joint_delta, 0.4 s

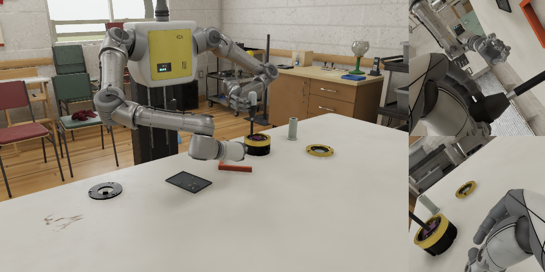R joints 52 35 -56 74 128 -60 -4, 584 -10 105, -73 54 -42, 63 77 -10, 0, tips 18 39 123, 19 63 124, 7 47 80, -11 44 71. L joints 15 61 -67 137 -55 -49 8, 481 168 217, 98 18 -10, -18 98 3, 27, tips 15 -29 134, 25 -72 135, 7 -73 135, -11 -72 131. Torso joints 735. Base. Camera 1480 -739 583, -78 52 -35, 56 83 -2

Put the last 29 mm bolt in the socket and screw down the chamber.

R508513493497481480430500t500501500i500500500m500500500r500500500 L539497501517558482468485t496470489i498516495m499508497r499505499 B500500500
